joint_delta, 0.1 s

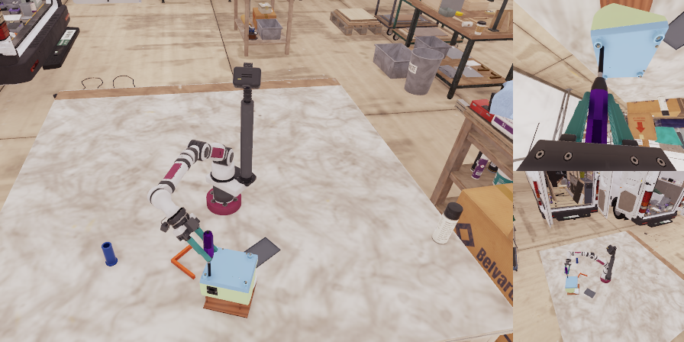R joints -17 46 48 15 99 -117, 465 326 320, -12 70 -70, -99 -17 0, 30. Camera 1042 869 1292, -65 -43 -63, -57 82 3

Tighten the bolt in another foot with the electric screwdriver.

R502504491497506500470
